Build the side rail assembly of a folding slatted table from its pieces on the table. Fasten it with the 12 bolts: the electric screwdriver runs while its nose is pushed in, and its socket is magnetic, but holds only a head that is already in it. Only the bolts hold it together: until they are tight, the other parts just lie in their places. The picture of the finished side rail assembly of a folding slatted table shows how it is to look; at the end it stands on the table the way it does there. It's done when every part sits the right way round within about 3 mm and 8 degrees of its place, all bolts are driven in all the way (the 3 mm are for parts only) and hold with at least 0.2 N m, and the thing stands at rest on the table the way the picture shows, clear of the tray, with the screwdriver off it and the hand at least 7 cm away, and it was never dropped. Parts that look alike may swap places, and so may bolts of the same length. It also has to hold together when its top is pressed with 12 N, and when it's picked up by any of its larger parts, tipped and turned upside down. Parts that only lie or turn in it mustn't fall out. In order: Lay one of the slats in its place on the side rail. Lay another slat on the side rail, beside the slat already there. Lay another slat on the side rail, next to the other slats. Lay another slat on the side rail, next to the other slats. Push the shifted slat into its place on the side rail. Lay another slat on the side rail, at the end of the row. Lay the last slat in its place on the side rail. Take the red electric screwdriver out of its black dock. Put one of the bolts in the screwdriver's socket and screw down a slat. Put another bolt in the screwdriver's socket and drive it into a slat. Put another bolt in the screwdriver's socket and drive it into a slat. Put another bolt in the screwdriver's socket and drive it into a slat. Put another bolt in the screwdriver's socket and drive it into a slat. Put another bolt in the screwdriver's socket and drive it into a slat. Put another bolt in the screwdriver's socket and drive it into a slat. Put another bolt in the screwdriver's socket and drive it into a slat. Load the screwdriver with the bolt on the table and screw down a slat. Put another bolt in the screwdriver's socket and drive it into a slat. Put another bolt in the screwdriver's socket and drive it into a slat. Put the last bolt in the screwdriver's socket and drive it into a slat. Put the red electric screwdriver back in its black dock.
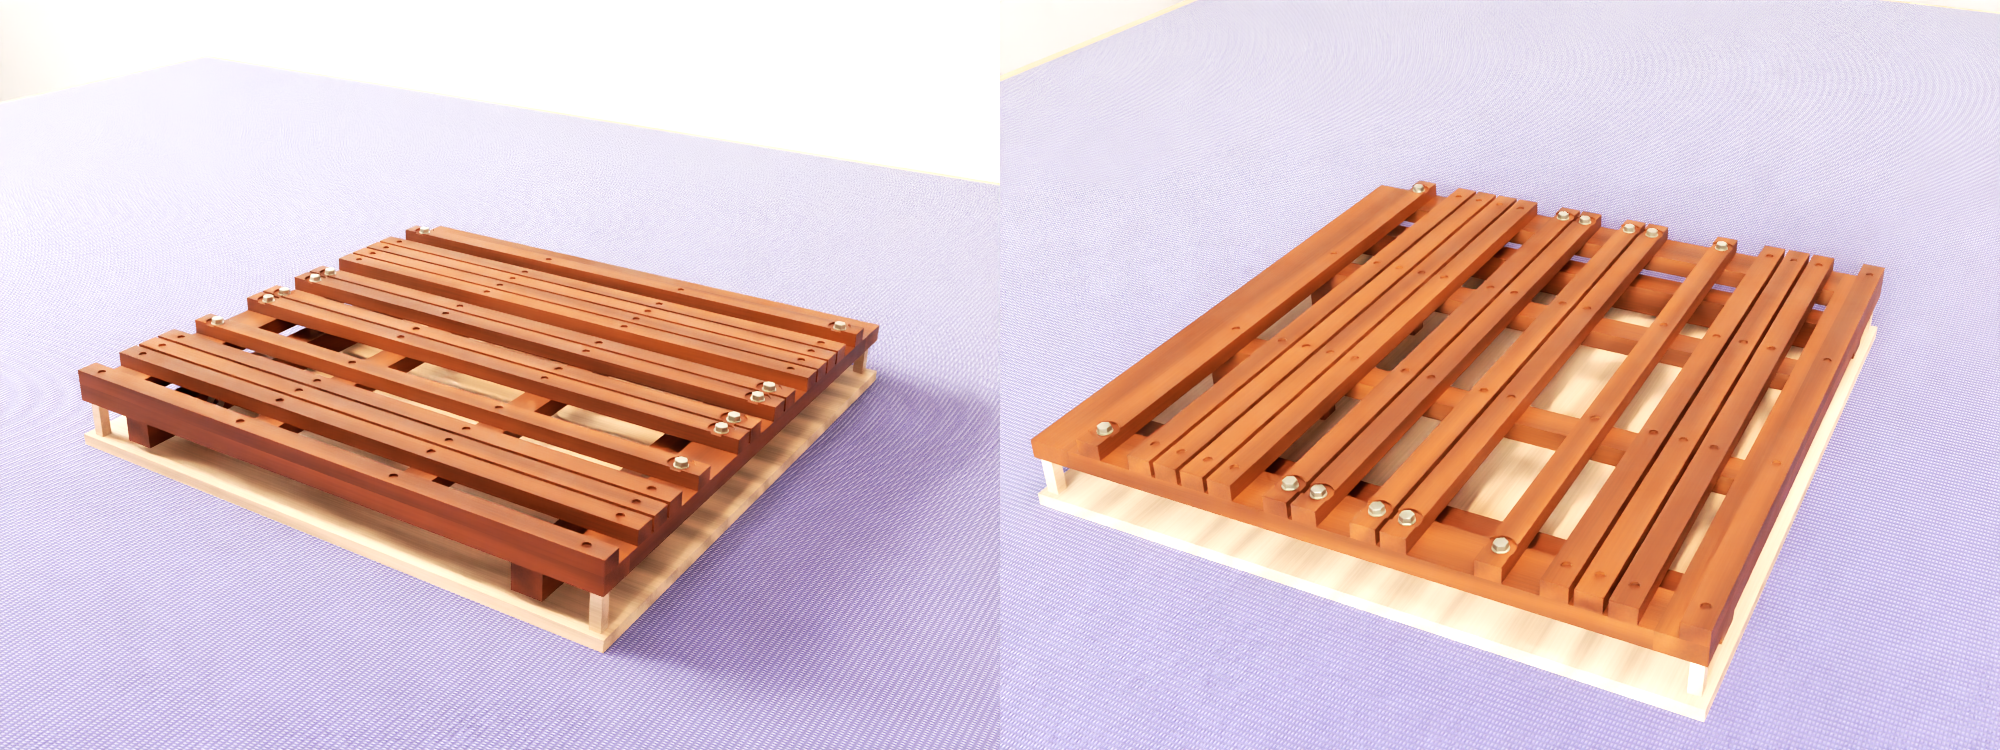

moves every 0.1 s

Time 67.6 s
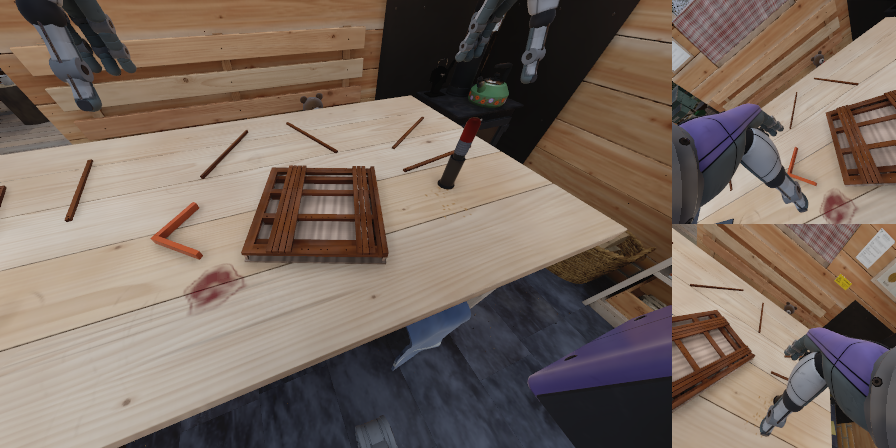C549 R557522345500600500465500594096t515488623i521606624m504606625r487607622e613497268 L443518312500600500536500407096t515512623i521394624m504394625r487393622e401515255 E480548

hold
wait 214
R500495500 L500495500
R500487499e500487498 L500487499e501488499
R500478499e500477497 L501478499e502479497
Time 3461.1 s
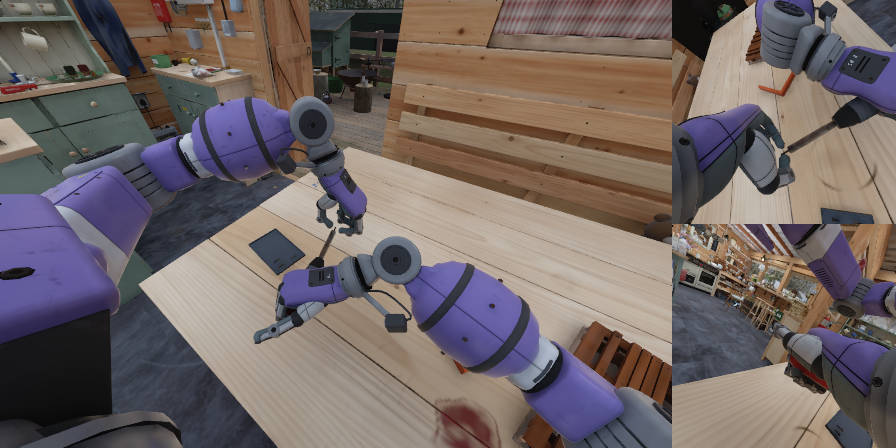C543 R479599291456589486410456502000t567594579i521534570m504534570r489533566e573575249 L500586335473596508409472530004t518467606i518439607m506456574r490460566e423546320 E536544

hold
hold
hold
hold
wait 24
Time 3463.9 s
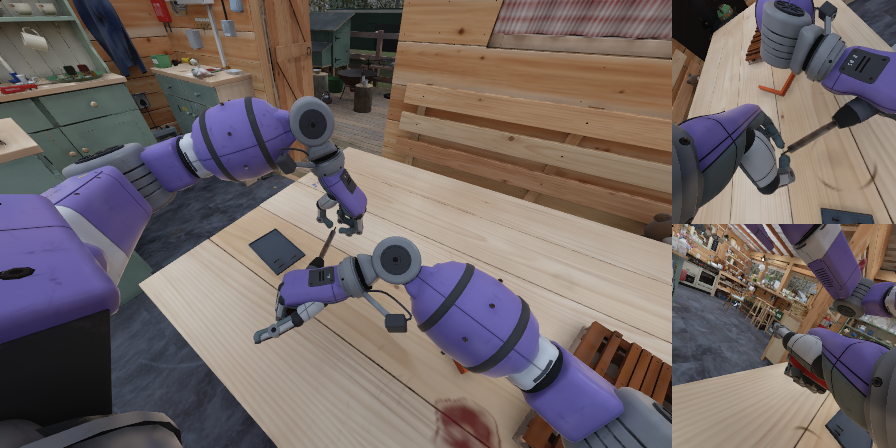C543 R479599291456589486410456502000t567594579i521534570m504534570r489533566e573575249 L500586335473596508409472530004t518467606i518439607m506456574r490460566e423546320 E536544

hold
hold
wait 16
R499499495 L502500504
R497499488 L506500511
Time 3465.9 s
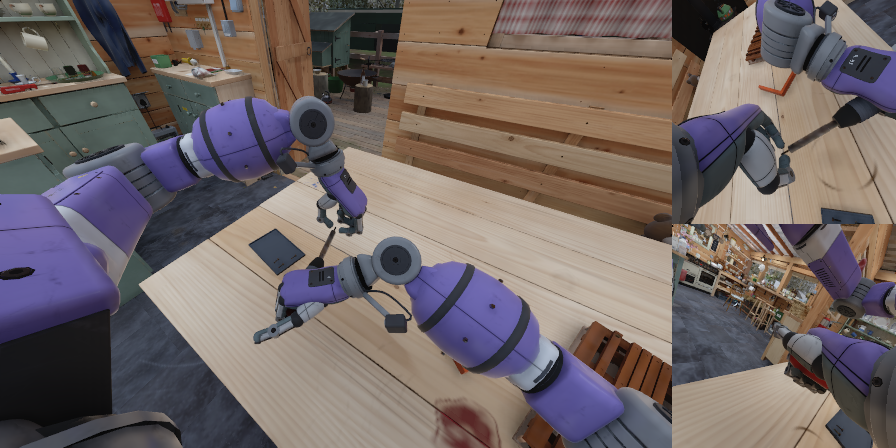C543 R479599290456589486410456501000t567594579i521534570m504534570r489533566e573575248 L500586336473596508409472530004t518467606i518439607m506456574r490460566e424546321 E536544

R502497480501503501500 L510501505500498496500
R511493475501507504500 L514503491499494491500
R524488475501513507500i501500495 L514506474498491487500t500499500
R536483477500517511500 L513508463497489484500
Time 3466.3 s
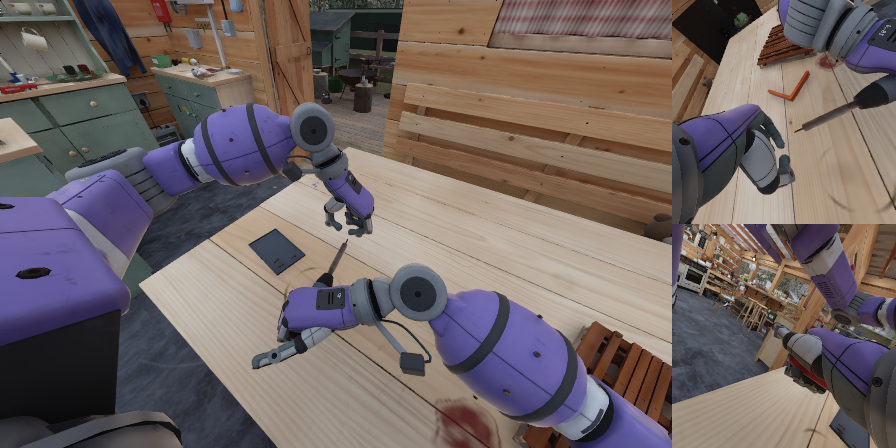C543 R483597281450586491414451510000t567594579i521534570m504534570r489533566e582578238 L506588333483598505404482523004t518467606i518439607m506456574r490460566e422548319 E536544

R543480478499520514500 L510507463497490485500
R545479479498521515500 L507505471497492489500
R544480480497519515500 L504503483498495494500
R544482480497518516500
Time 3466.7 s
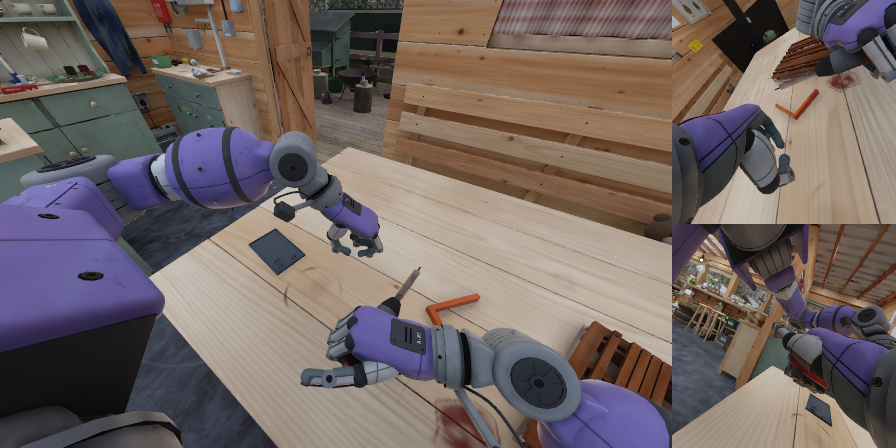C543 R501587273433574507433435535000t567594579i522534570m505534570r489533566e596579208 L510590321499600501401498512004t518467606i518439607m506456574r490460566e414547315 E536544

R545482479496518518500
R544482479495517518500
R543482480494515519500i500500495
R544481480493514520500
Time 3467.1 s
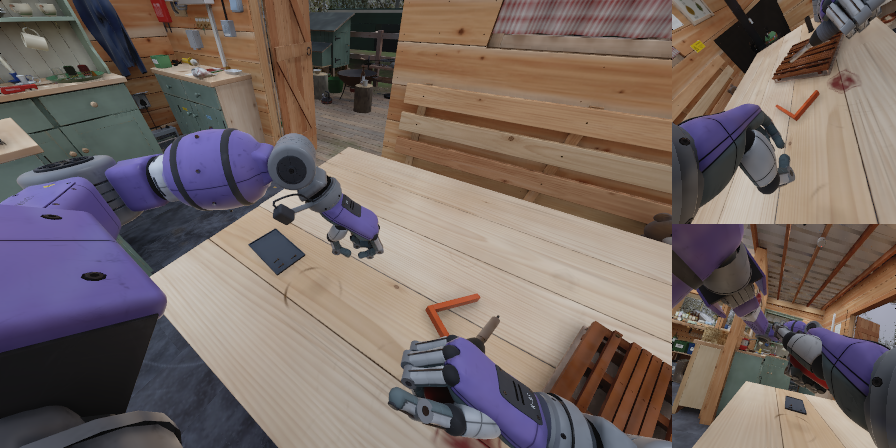C543 R519579265419555521463424554000t567594579i522534570m505534570r489533566e598575177 L510590320499600500401499512004t518467606i518439607m506456574r490460566e414547314 E536544

R544481480493513520500
R544481480493512521500
R543482480492511522500
R543482479491510523500e490473463
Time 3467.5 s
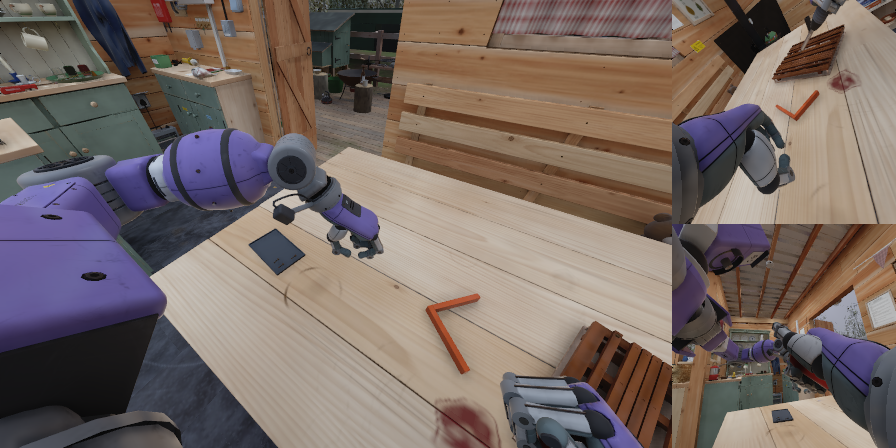C543 R537570256411532532497425566000t567594579i522534570m504534570r489533566e594564156 L510590320499600500401499512004t518467606i518439607m506456574r490460566e414547314 E536544

R544482479491508524500i500500495 Le499496501
R544482480492507524500
R545481480492506524500
R544482481491504524500e485485478
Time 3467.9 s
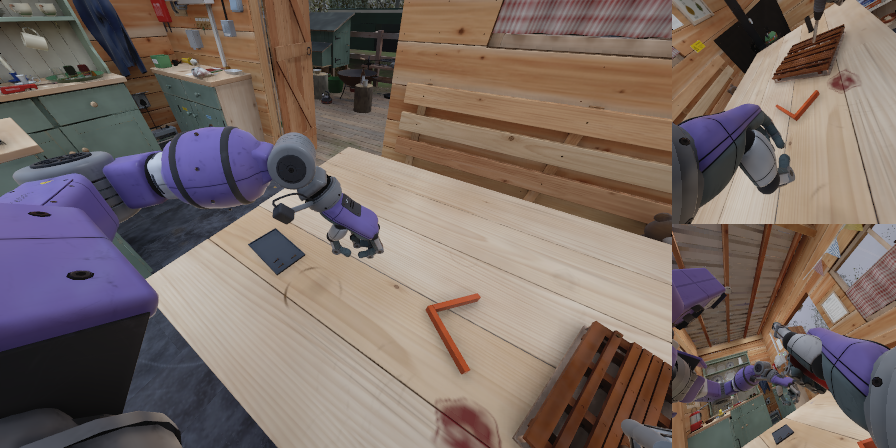C543 R555561248408506539528439574000t567594579i522534570m504534570r489533566e590552144 L510590320499600500401499512004t518467606i518439607m506456574r490460566e413546315 E536544

R544482480491502525500
R544483480491501525500
R542489481492500523500
R539497483493499521500i500500495
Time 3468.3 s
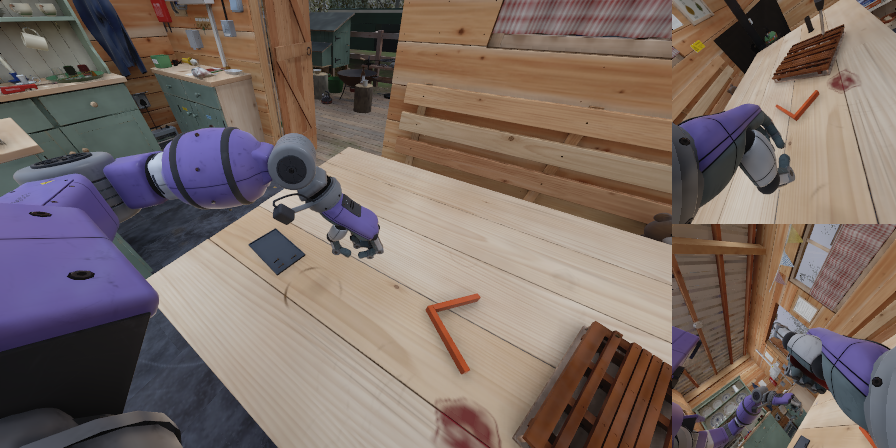C543 R573554241411480541546463581000t567594579i522534570m504534570r489533566e585549137 L510590320499600500401499512004t518467606i518439607m506456574r490460566e413546315 E536544

R529509488496499516500
R515520494498500508500
R505523498
R501520500
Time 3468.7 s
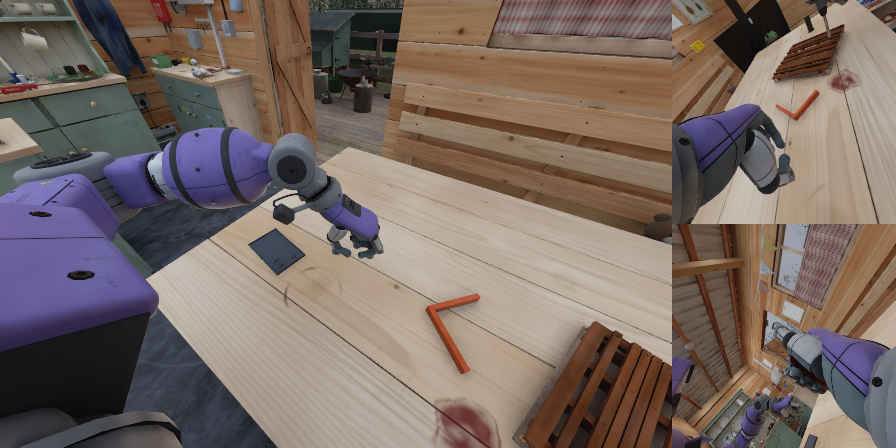C543 R580560237415469542550473582000t567594579i521533570m504534570r489533566e586549139 L510590320499600500401499512004t518467606i518439607m506456574r490460566e413546315 E536544

R500513500
R500506500
hold
hold
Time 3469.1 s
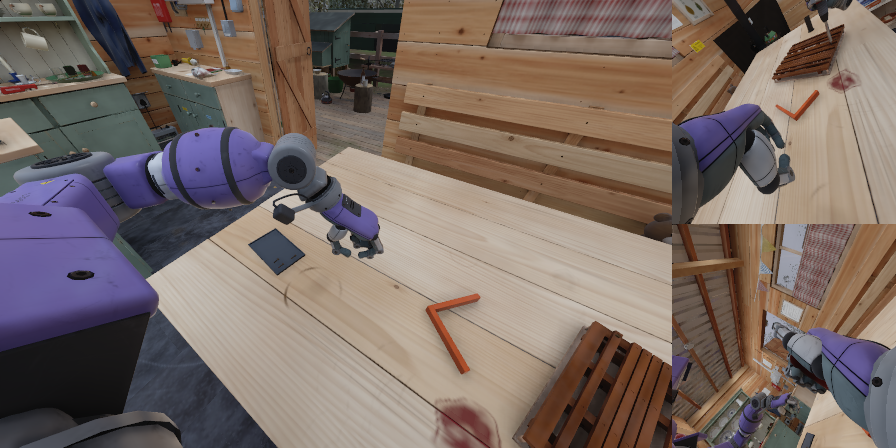C543 R580563237415469542550473582000t567594579i521533570m504534570r489533566e588549140 L510590320499600500401499512004t518467606i518439607m506456574r490460566e413546315 E536544

hold
hold
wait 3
E492501
E471504
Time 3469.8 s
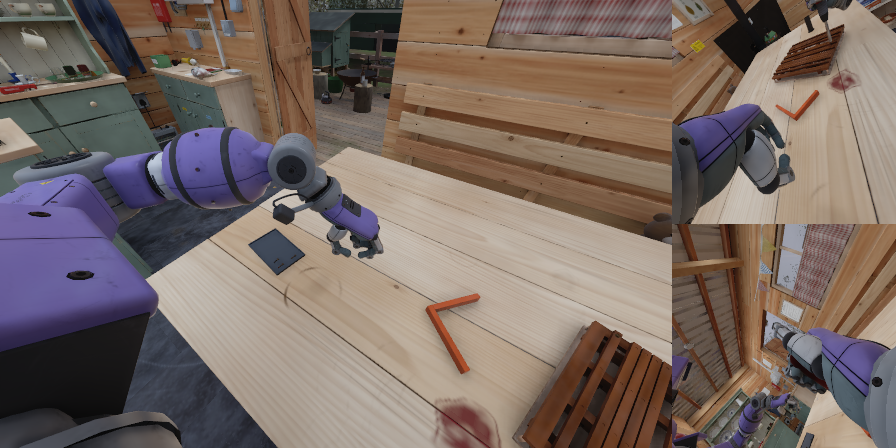C543 R580563237415469542550473582000t567594579i521533570m504534570r489533566e588549140 L510590320499600500401499512004t518467606i518439607m506456574r490460566e413546315 E535544

E440509
E407514
E378518
E357521
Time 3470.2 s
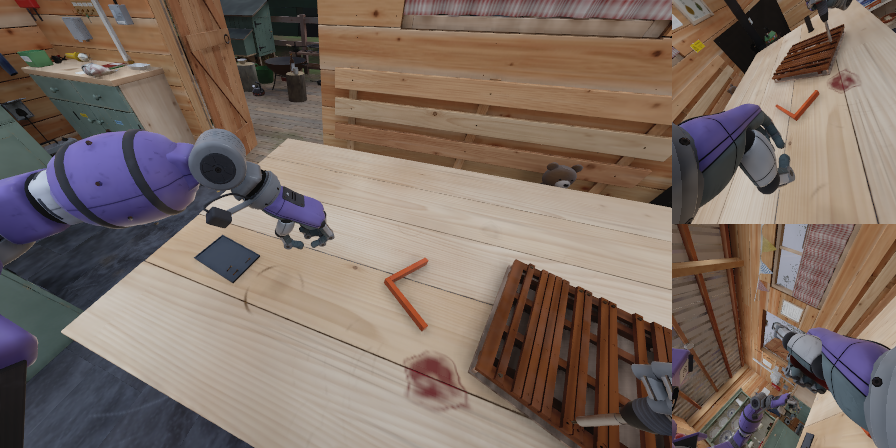C546 R575562257407469519527473592000t567594579i521533570m504534570r489533566e607548165 L486589320499600500401499486004t518467606i518439607m506456574r490460566e394545289 E517546

E346523
E347523
R500500500500500499500 E359522
E382518
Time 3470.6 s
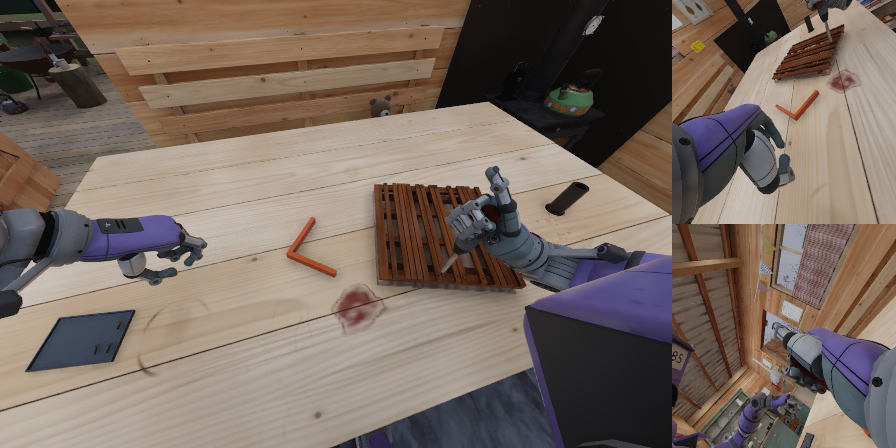C552 R545561300415469458466473590000t567594579i521533570m504534570r489533566e627547246 L436588295499600499430499429004t518467606i518439607m506456574r490460566e382544216 E480552

E412513
E446508
hold
hold
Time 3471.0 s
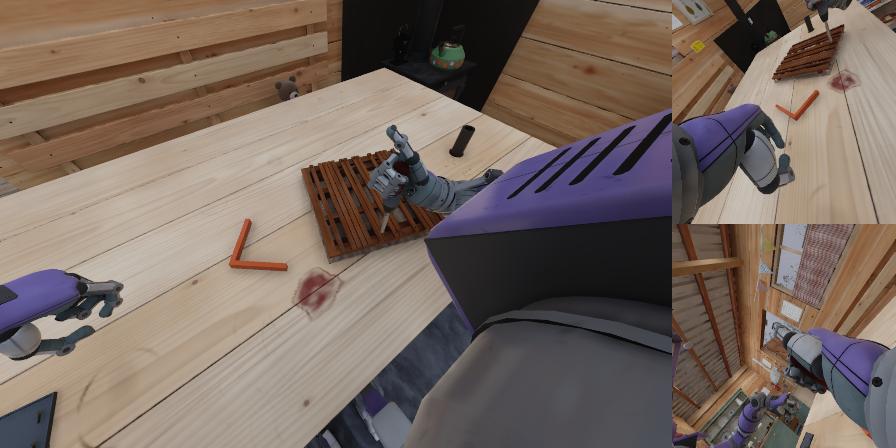C554 R517560310435469431436473572000t567594579i521533570m504534570r489533566e612546288 L417587267499600499459499409004t518467606i518439607m506456574r490460566e394543174 E463555

hold
hold
hold
hold
hold
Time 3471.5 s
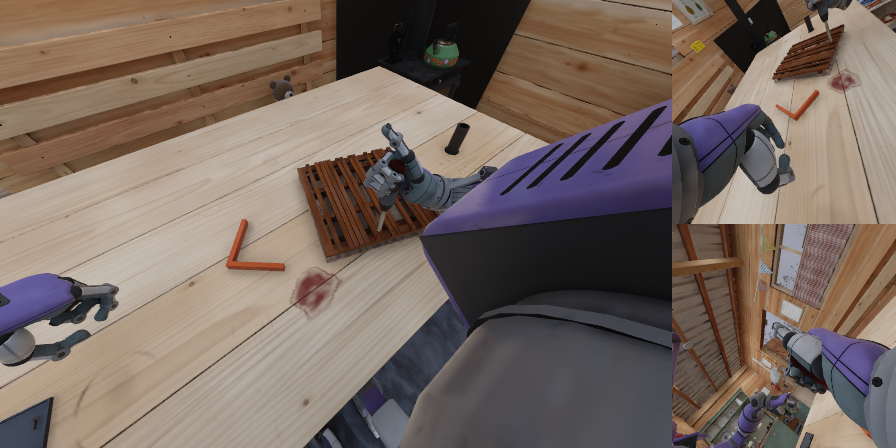C554 R516560310436469430435473571000t567594579i521533570m504534570r489533566e611546290 L416587266499600499461499408004t518467606i518439607m506456574r490460566e395543171 E462555

hold
hold
hold
hold
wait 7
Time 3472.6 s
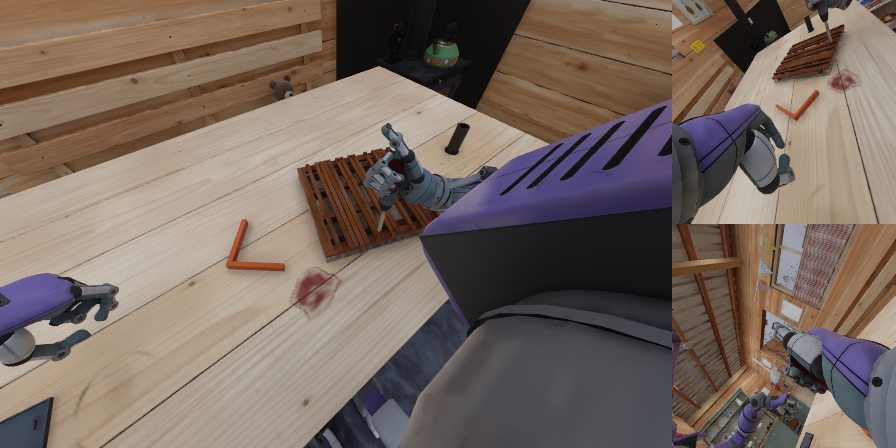C554 R516560310436469430435473571000t567594579i521533570m504534570r489533566e611546290 L416587266499600499461499408004t518467606i518439607m506456574r490460566e395543171 E462555

hold
hold
hold
hold
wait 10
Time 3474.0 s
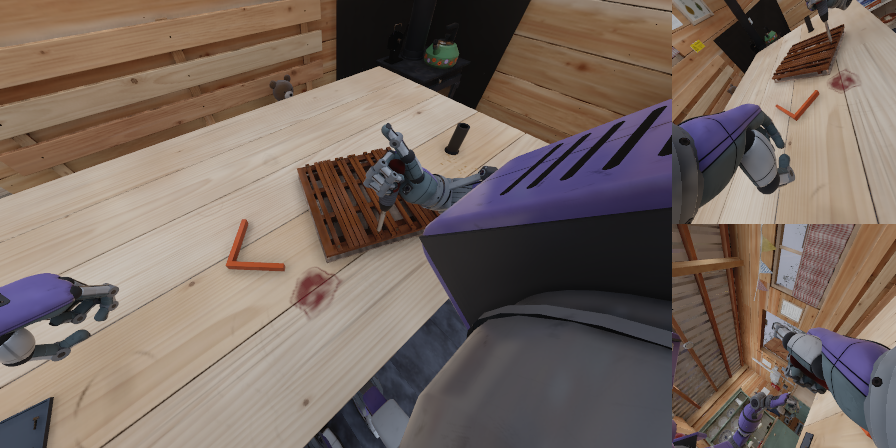C554 R516560310436469430435473571000t567594579i521533570m504534570r489533566e611546290 L416587266499600499461499408004t518467606i518439607m506456574r490460566e395543171 E462555

hold
hold
hold
hold
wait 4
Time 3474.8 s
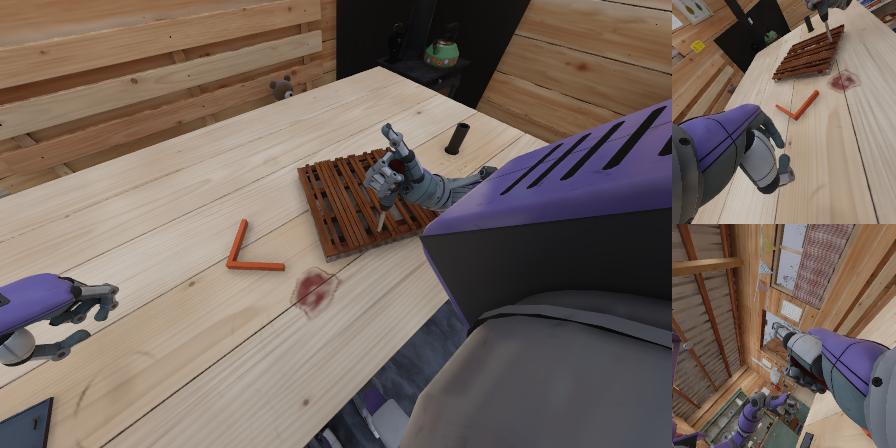C554 R516560310436469430435473571000t567594579i521533570m504534570r489533566e611546290 L416587266499600499461499408004t518467606i518439607m506456574r490460566e395543171 E462555

hold
hold
hold
hold
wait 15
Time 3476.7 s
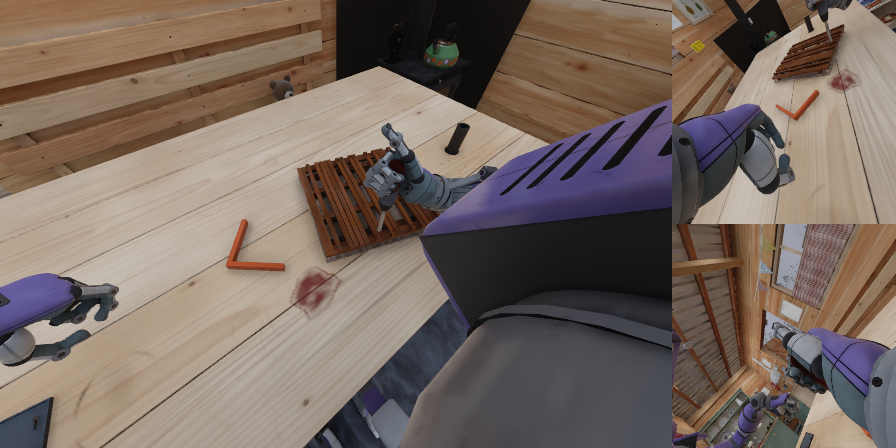C554 R516560310436469430435473571000t567594579i521533570m504534570r489533566e611546290 L416587266499600499461499408004t518467606i518439607m506456574r490460566e395543171 E462555

hold
hold
hold
hold
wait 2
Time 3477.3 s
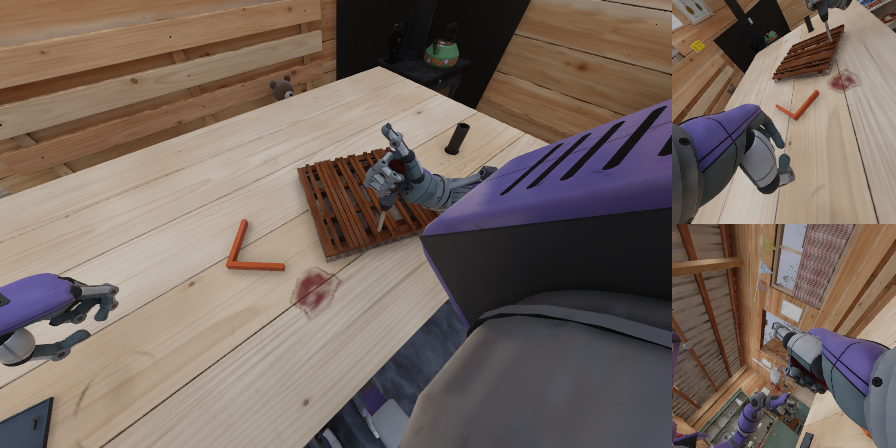C554 R516560310436469430435473571000t567594579i521533570m504534570r489533566e611546290 L416587266499600499461499408004t518467606i518439607m506456574r490460566e395543171 E462555

hold
hold
hold
hold
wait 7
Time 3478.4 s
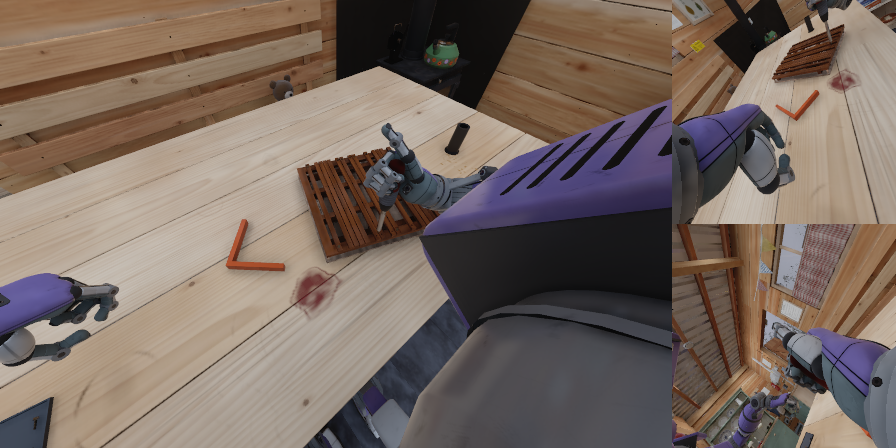C554 R516560310436469430435473571000t567594579i521533570m504534570r489533566e611546290 L416587266499600499461499408004t518467606i518439607m506456574r490460566e395543171 E462555

hold
hold
hold
hold
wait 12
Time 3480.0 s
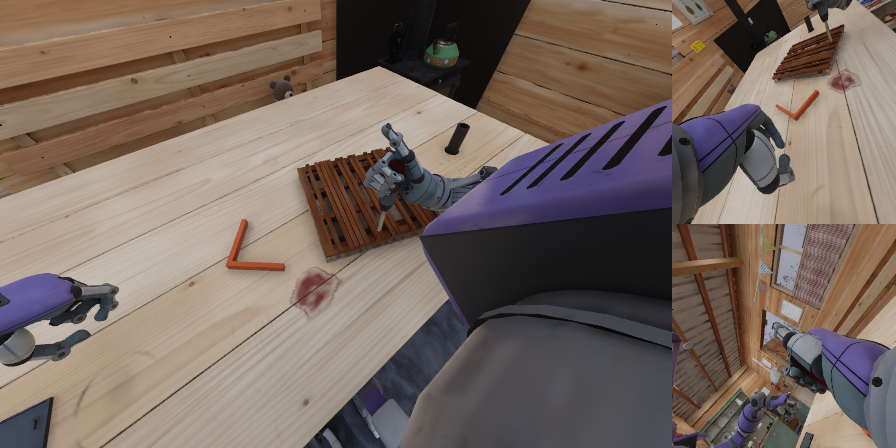C554 R516560310436469430435473571000t567594579i521533570m504534570r489533566e611546290 L416587266499600499461499408004t518467606i518439607m506456574r490460566e395543171 E462555

hold
hold
hold
hold
hold
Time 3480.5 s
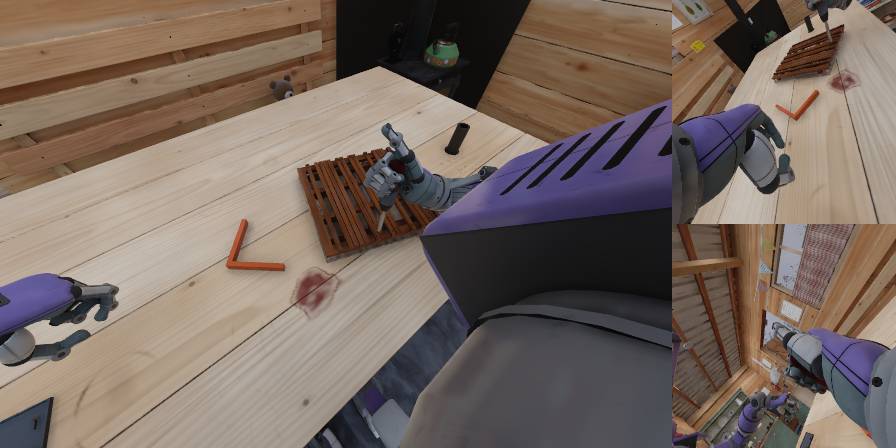C554 R516560310436469430435473571000t567594579i521533570m504534570r489533566e611546290 L416587266499600499461499408004t518467606i518439607m506456574r490460566e395543171 E462555

hold
hold
R499503499
R499506499
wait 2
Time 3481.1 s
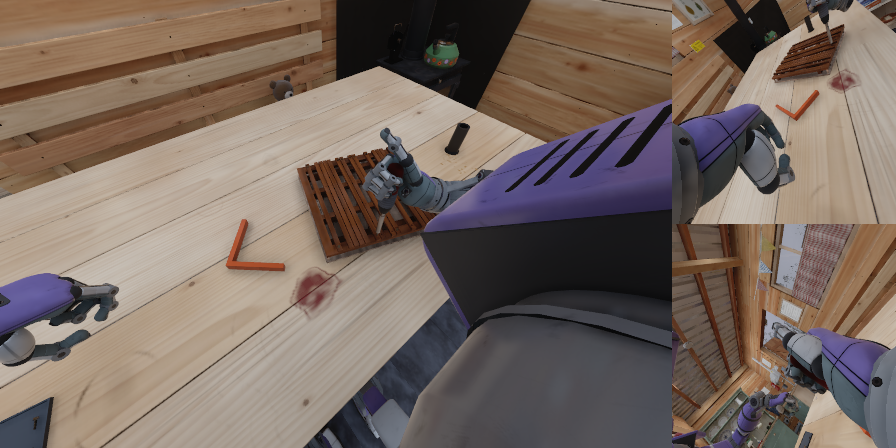C554 R515561310436469430435473571000t567594579i521533570m504534570r489533566e611546290 L416587266499600499461499408004t518467606i518439607m506456574r490460566e395543171 E462555

hold
hold
hold
hold
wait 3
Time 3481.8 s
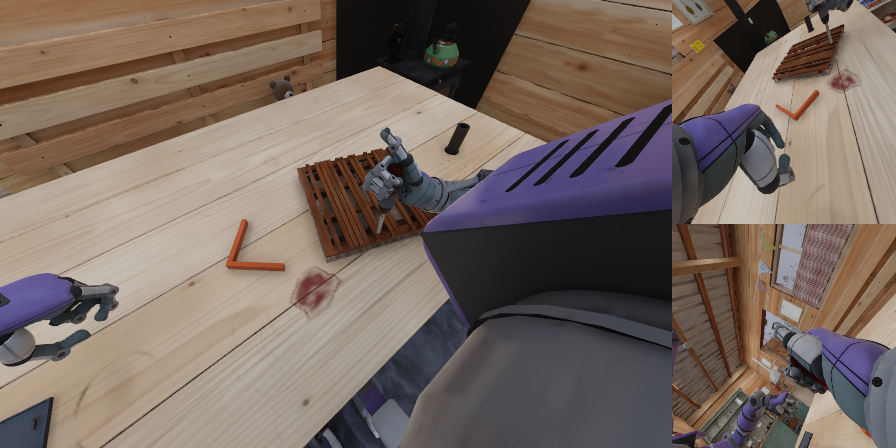C554 R515561310436469430435473571000t567594579i521533570m504534570r489533566e611546290 L416587266499600499461499408004t518467606i518439607m506456574r490460566e395543171 E462555

hold
hold
hold
hold
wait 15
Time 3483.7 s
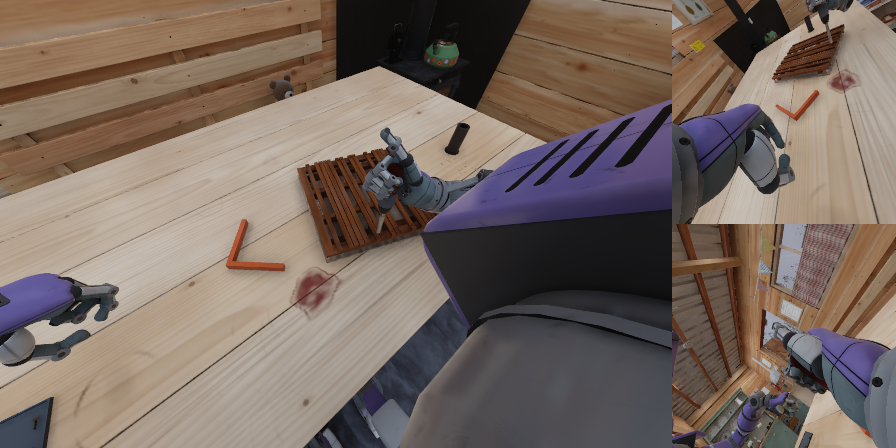C554 R515561310436469430435473571000t567594579i521533570m504534570r489533566e611546290 L416587266499600499461499408004t518467606i518439607m506456574r490460566e395543171 E462555

hold
hold
hold
hold
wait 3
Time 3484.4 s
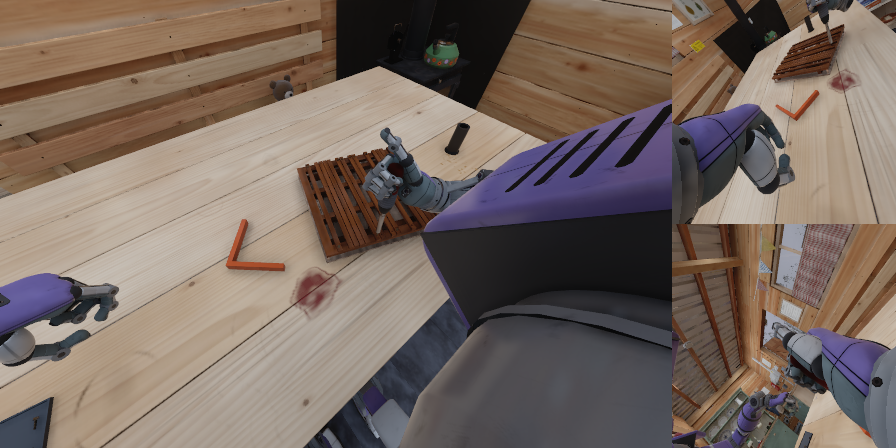C554 R515561310436469430435473571000t567594579i521533570m504534570r489533566e611546290 L416587266499600499461499408004t518467606i518439607m506456574r490460566e395543171 E462555

hold
hold
hold
hold
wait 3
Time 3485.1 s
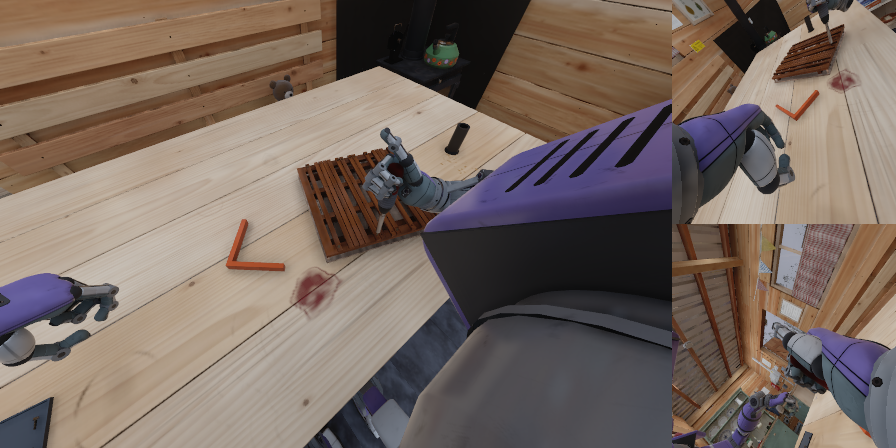C554 R515561310436469430435473571000t567594579i521533570m504534570r489533566e611546290 L416587266499600499461499408004t518467606i518439607m506456574r490460566e395543171 E462555

hold
hold
hold
hold
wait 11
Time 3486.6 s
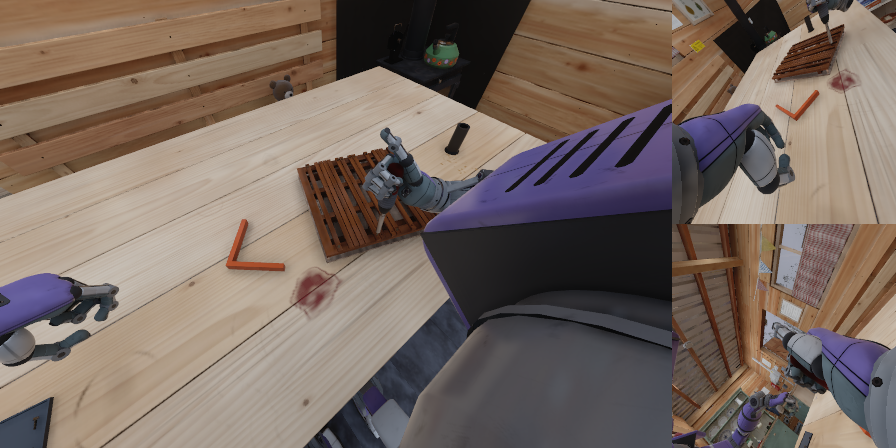C554 R515561310436469430435473571000t567594579i521533570m504534570r489533566e611546290 L416587266499600499461499408004t518467606i518439607m506456574r490460566e395543171 E462555

R499500500
R499501500
R499502500
R500503500
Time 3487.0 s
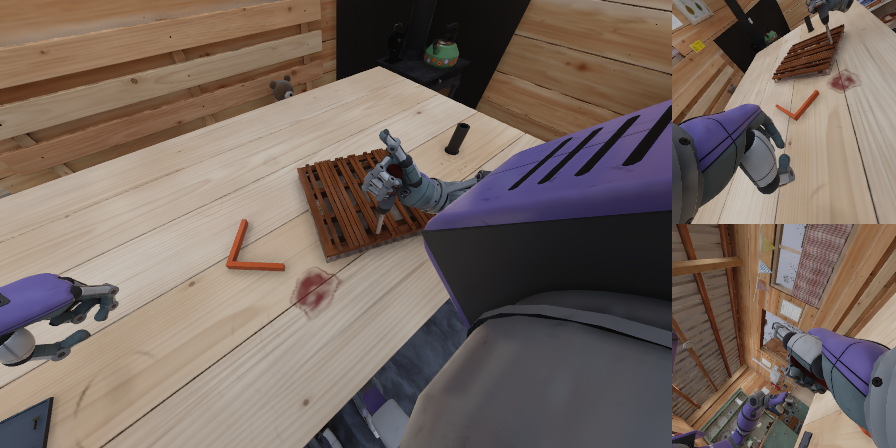C554 R515562310436469430435473571000t567594579i521533570m504534570r489533566e611546291 L416587266499600499461499408004t518467606i518439607m506456574r490460566e395543171 E462555

R500503500
R499503499
R499504499
R500504500
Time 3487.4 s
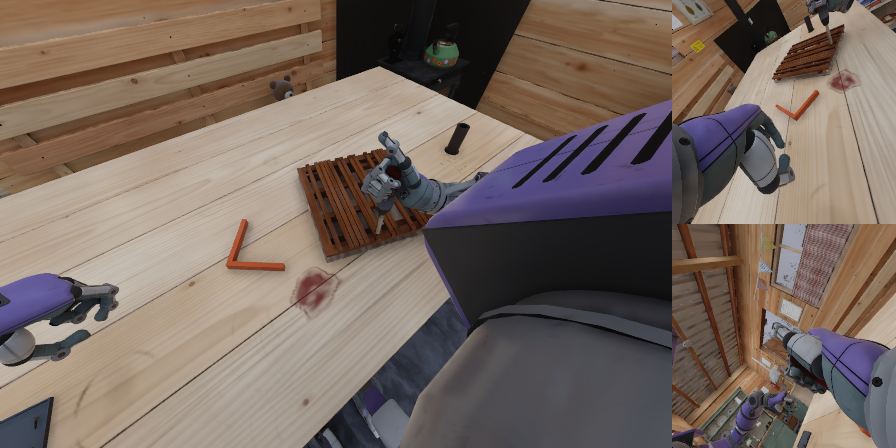C554 R515563310436470430435473571000t567594579i521533570m505534570r489533566e610547291 L416587266499600499461499408004t518467606i518439607m506456574r490460566e395543172 E462555

hold
hold
hold
hold
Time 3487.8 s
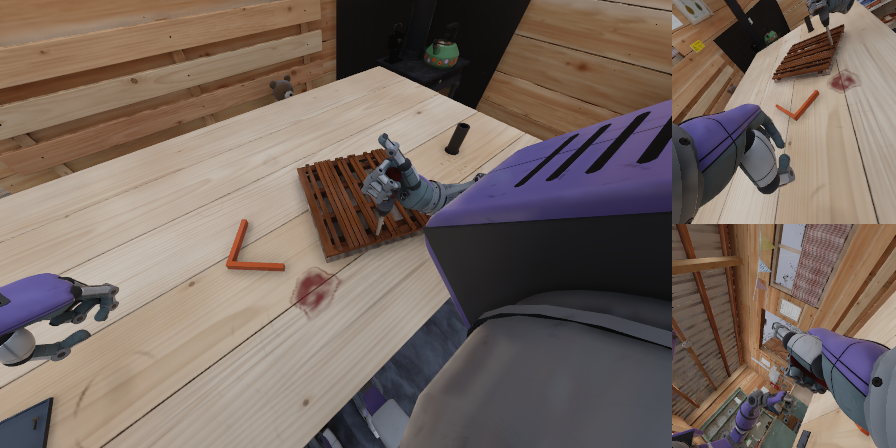C554 R515564310436469430435473571000t567594579i521533570m504534570r489533566e610547291 L416587265499600499461499408004t518467606i518439607m506456574r490460566e395543171 E462555

hold
hold
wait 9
R500501500
R500503500
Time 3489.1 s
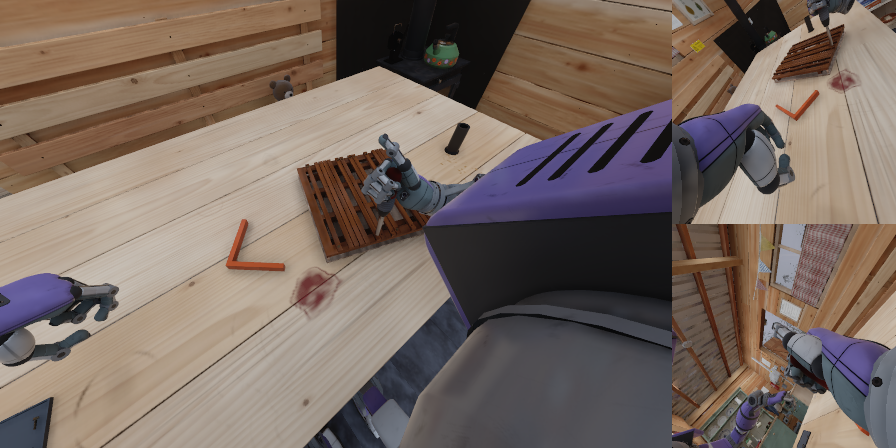C554 R515564310436469430435473571000t567594580i521533570m504534570r489533566e610547291 L416587266499600499461499408004t518467606i518439607m506456574r490460566e395543171 E462555

R500504500
R499504500500500500500
R499505500
R500504500
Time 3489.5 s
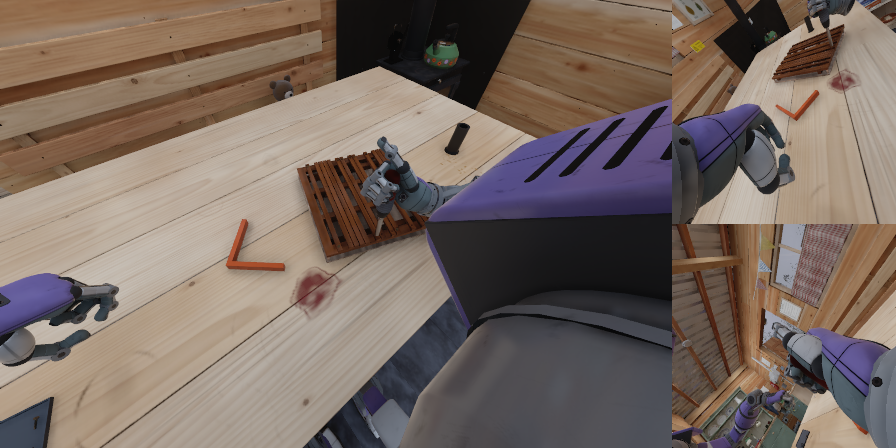C554 R515565310436470430435473571000t567594579i521533570m505534570r489533566e610548292 L416587266499600499461499408004t518467606i518439607m506456574r490460566e395543172 E462555

hold
hold
hold
R501503500
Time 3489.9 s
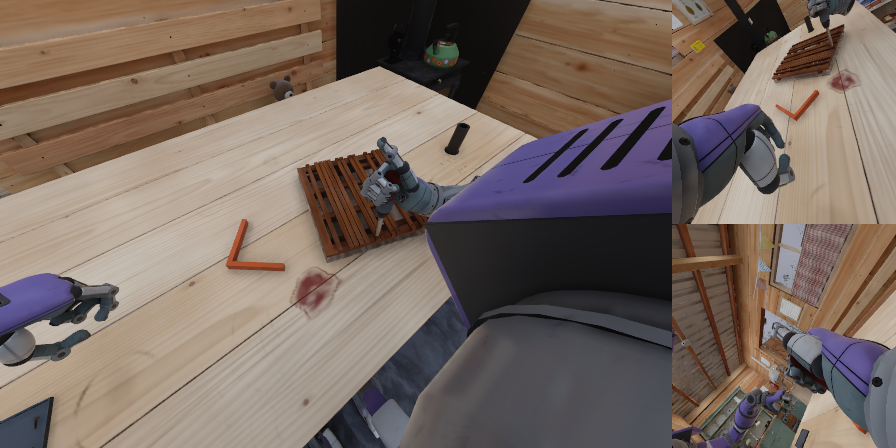C554 R515565310436470429435473571000t567594579i521533570m505534570r489533566e610548292 L416587266499600499461499408004t518467606i518439607m506456574r490460566e395543172 E462555

hold
hold
hold
R501503501
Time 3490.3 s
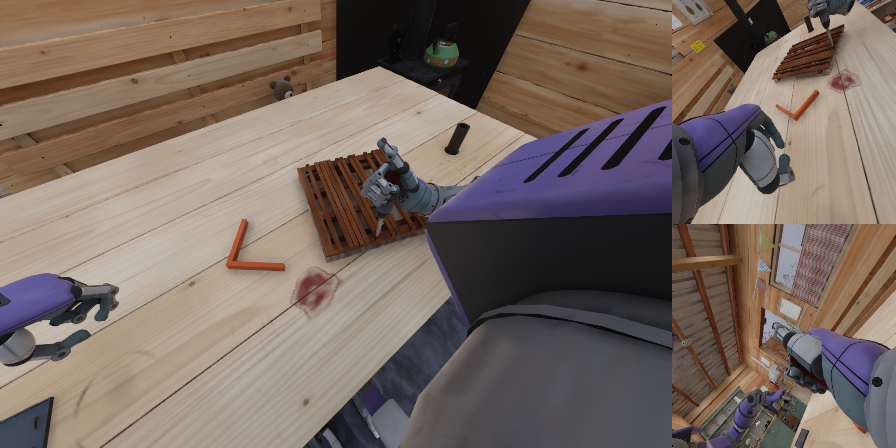C554 R515565310436470429435473571000t567594579i521533570m505534570r489533566e610548292 L416587266499600499461499408004t518467606i518439607m506456574r490460566e395543172 E462555

hold
hold
R500503500
hold
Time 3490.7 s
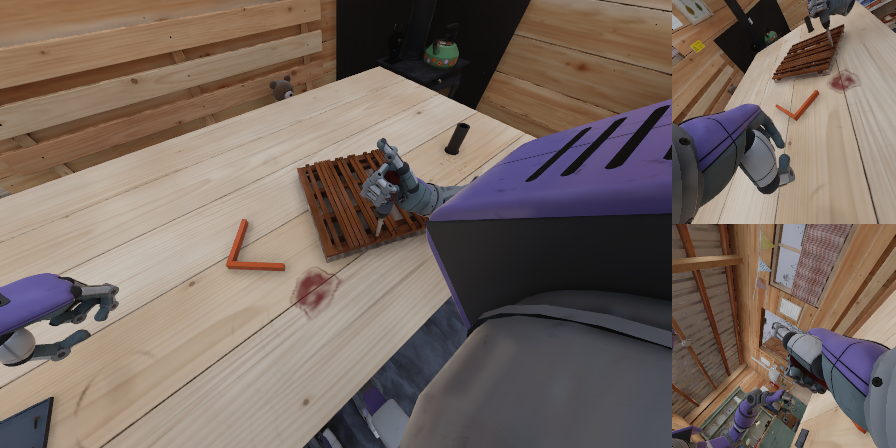C554 R515566310436470429435473571000t567594580i521533570m505534570r489533566e609548292 L416587266499600499461499408004t518467606i518439607m506456574r490460566e395543172 E462555

hold
hold
R501503501
hold
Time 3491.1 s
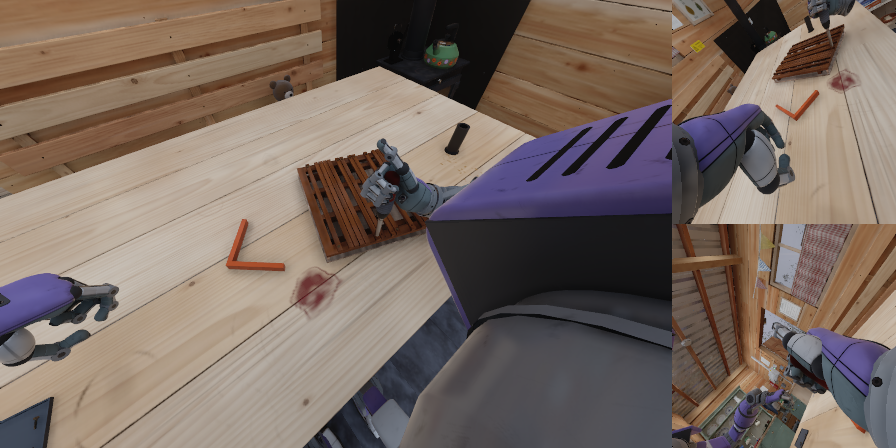C554 R515566310436470429435473571000t567594579i521533570m505534570r489533566e609548292 L416587266499600499461499408004t518467606i518439607m506456574r490460566e395543172 E462555

hold
hold
R501503500
hold
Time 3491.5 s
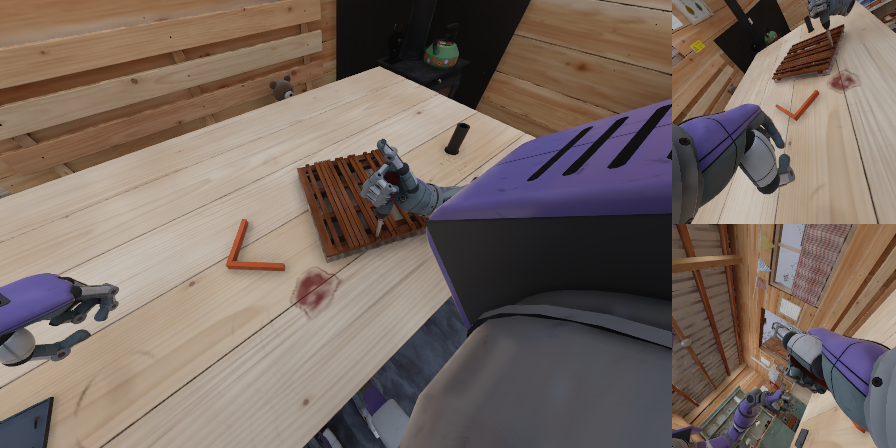C554 R515566310436470429435473571000t567594580i521533570m505534570r489533566e609548292 L416587266499600499461499408004t518467606i518439607m506456574r490460566e395543172 E462555

hold
hold
hold
hold
